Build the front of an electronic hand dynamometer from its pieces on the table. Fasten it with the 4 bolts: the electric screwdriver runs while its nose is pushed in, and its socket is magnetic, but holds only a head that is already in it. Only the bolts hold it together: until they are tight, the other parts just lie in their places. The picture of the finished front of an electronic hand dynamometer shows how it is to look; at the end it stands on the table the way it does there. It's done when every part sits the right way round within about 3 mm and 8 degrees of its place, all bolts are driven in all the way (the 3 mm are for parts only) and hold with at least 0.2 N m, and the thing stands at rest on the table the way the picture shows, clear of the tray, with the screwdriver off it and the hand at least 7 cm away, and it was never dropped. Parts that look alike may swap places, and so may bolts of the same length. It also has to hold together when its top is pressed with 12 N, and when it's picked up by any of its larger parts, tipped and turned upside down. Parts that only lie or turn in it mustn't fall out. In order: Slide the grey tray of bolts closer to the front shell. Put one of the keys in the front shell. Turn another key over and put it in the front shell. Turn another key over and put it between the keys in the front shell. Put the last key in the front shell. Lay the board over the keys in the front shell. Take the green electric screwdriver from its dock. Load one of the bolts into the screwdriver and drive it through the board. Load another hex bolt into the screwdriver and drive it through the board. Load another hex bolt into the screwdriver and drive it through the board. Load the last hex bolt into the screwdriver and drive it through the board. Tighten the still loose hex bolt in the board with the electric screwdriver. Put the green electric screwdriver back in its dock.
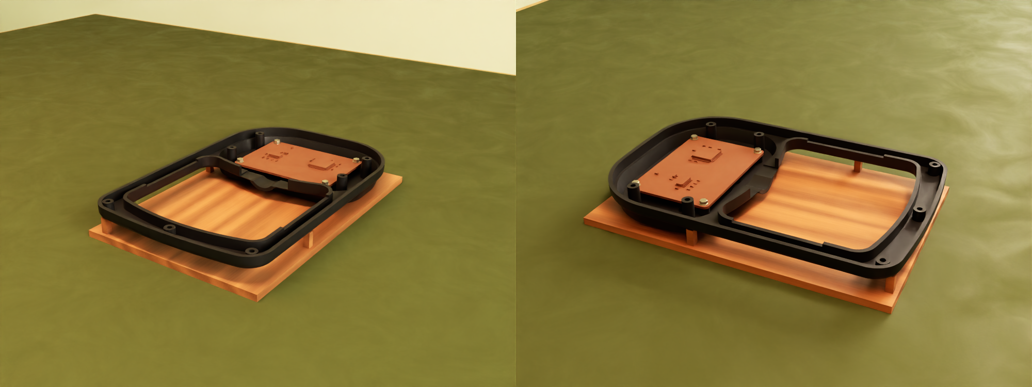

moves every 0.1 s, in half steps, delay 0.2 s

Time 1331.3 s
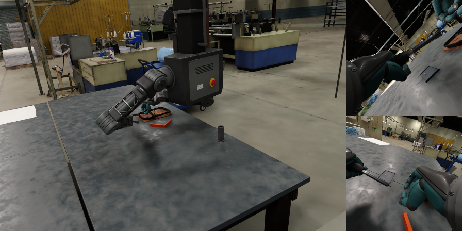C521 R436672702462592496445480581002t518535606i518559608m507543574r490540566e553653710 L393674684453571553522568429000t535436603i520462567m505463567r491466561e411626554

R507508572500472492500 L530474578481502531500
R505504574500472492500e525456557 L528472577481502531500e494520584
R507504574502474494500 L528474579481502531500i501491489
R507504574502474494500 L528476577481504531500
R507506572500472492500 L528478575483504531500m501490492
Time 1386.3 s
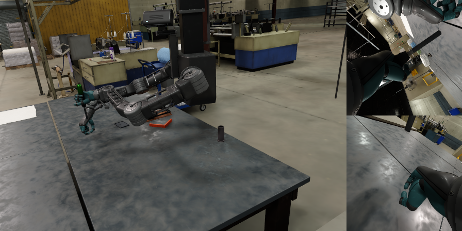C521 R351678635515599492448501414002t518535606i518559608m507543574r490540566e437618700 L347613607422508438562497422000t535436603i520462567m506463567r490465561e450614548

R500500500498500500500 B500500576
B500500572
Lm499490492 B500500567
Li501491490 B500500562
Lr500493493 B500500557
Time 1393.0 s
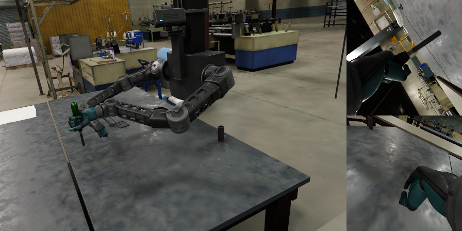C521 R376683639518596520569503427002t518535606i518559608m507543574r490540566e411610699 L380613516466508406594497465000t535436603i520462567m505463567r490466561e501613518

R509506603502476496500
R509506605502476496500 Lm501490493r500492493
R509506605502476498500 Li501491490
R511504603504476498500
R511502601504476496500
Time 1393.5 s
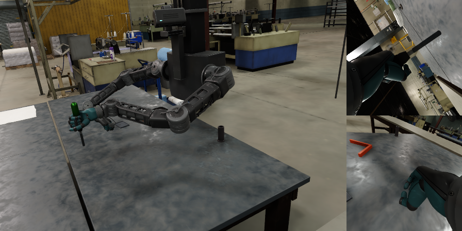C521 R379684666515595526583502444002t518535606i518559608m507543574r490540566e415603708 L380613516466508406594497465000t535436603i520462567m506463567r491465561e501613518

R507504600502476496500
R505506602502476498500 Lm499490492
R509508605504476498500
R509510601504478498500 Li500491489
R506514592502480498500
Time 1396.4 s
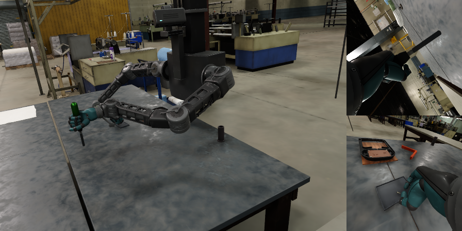C521 R383692711509594533597500476002t518535606i518559608m507543574r490540566e419593716 L380613516466508406594497465000t535436603i520462567m506463567r490465561e501613518

hold
hold
hold
Li500491490
hold
hold
hold
Lm500490493
hold
hold
Li501491489r500492494
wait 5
Li502491490
hold
hold
hold
Lm500491492r499493493
hold
Li501491489
hold
hold
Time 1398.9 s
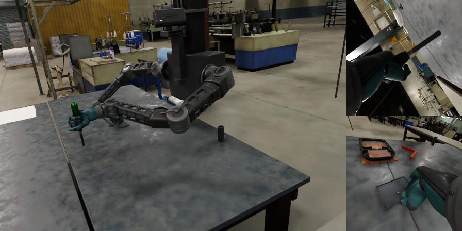C521 R383692711509594533597500476002t518535606i518559608m507543574r490540566e419593716 L380613516466508406594497465000t535436603i520462567m506463567r491466561e501613518

hold
hold
Lm499490492
Li500491489
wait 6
Li501491490
Lm500490493
hold
hold
hold
hold
Li502491490
Lm501490492r499492494
hold
hold
hold
hold
Li501491489m499491492
hold
hold
hold
hold
hold
Li500491489
hold
hold
hold
hold
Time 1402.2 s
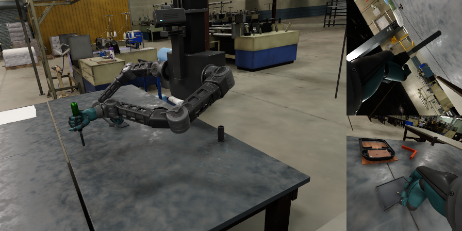C521 R383692711509594533597500476002t518535606i518559608m507543574r490540566e419593716 L380613516466508406594497465000t535436603i520462567m505463567r491465561e501613518

hold
Lr500493493
Li501491489
R500500502500498500500
R502504504
R504506506500498500500
R504508506500498500500
R504508506500496500500 Li502491490
R504508506
R504508506500498500500 Lm501490493
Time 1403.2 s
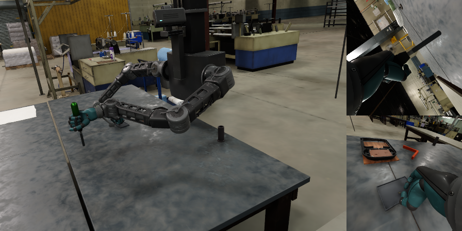C521 R384693712508594534597500477002t518535606i518559608m507543574r490540566e420593716 L380613516466508406594497465000t535436603i520462567m505463567r491465561e501613518

R502510506500498500500
R502512504
R500510500
R500508500
R498506500 Li501491489m499490492
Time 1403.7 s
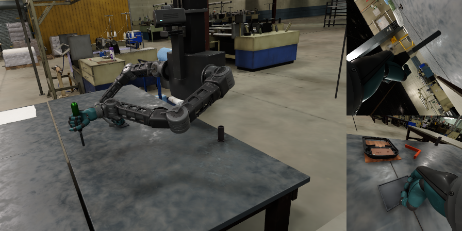C521 R384696714508594534598500479002t518535606i518559608m507543574r490540566e420594716 L380613516466508406594497465000t535436603i521462567m506463567r491466561e501613518

R500506500
R500506500 Lr499492494
Li500491489
R500504500
R500500500
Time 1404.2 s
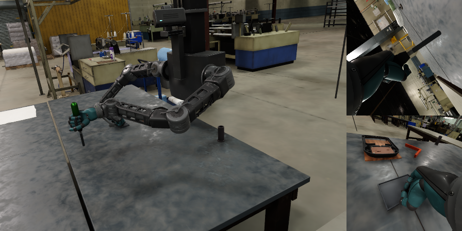C521 R384698714507594534598500479002t518535606i518559608m507543574r490540566e420596716 L380613516466508406594497465000t535436603i520462567m505463567r491465561e501613518

hold
Rt499499501
hold
Lr499493493
Rt500499500
hold
Li501491490
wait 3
R500504498
Rt499500500
R500504498 Li502491489
R500504498t499504501i501495500
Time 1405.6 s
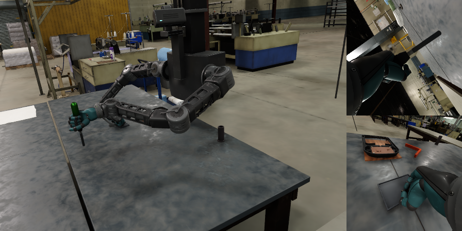C521 R384698714507594534598500479002t518535606i518559608m507543574r490540566e419596716 L379613516466508406594497465000t535436603i520462567m505463567r490465561e501613518

hold
Ri500495500
Rt499502500i500495500
hold
Rt499503500
Rt499500499i500499499 Li501491490
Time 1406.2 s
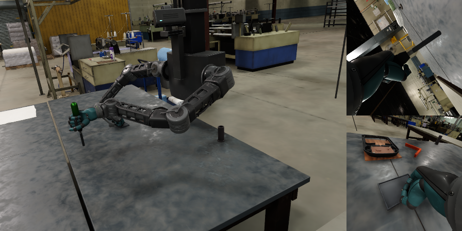C521 R384698714507594534598500479000t518538607i519554608m507543574r490540566e419596716 L379613516466508406594497465000t535436603i520462567m505463567r490466561e501613518

Rt500502498i501497498m500500498r500500499
Rm500500497r500500497
R500504498t500502499m500500497
Rm500500497r500500497
Rm500500497r500501498
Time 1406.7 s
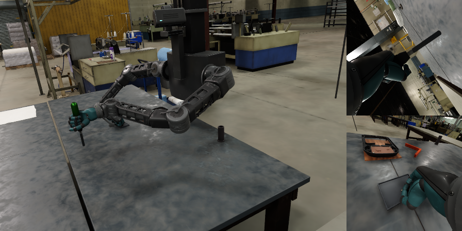C521 R384698714507594534598500479000t518539606i520552608m507543573r490540564e419596716 L380613516466508406594497465000t535436603i520462567m505463567r490465561e501613518

Rm500500497r500501498 Lr500492493
hold
Li500491489
Rr500500499
R500498498t499503499m500501499
R500492498m500501498r500501498
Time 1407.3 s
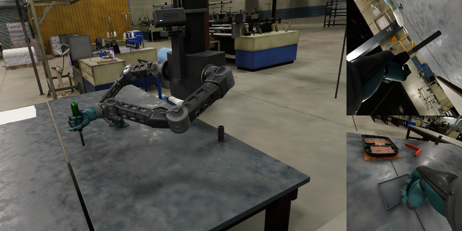C521 R384698714507594534598500479000t519539606i520552608m507543568r490541561e419596716 L379613516466508406594497465000t535436603i520462567m505463567r491465561e501613518

R500486500
R500482500i500497498
Rt501503498m500500499
R498494500
Li501491490
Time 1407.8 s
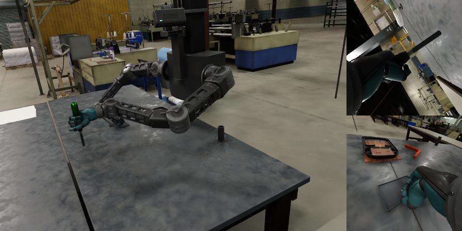C521 R384695714507594534598500479000t517539606i519552608m507544566r490542559e420594716 L380613516466508406594497465000t535436603i520462567m505463567r491465561e501613518

hold
R500500500
hold
Lr499493494
hold
hold
hold
Li502491489
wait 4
Lm501491492
Rt501503499
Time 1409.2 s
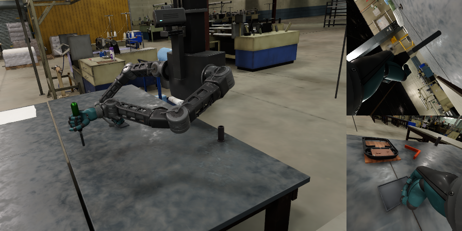C521 R384695714507594534598500479000t518539606i519552608m507544565r490542559e420593716 L380613516466508406594497465000t535436603i520462567m505463567r490465561e501613518

Li501491489
hold
hold
Lm499490492
hold
Li500491490
Lr499493493
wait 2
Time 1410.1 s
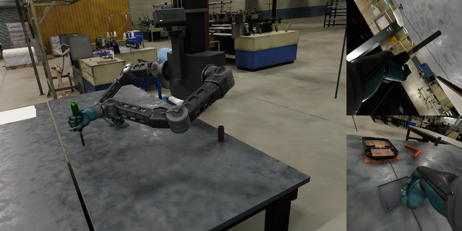C521 R384695714507594534598500479000t518539606i519552608m507544565r490542559e420593716 L380613516466508406594497465000t535436603i520462567m505463567r490465561e501613518

hold
hold
hold
hold
Li501491489
hold
hold
Lm500490493
hold
hold
hold
Li502491490
hold
Lr500492494
hold
hold
hold
Li501491489
hold
Lm500491492
hold
Lr499493493
hold
Li500491489
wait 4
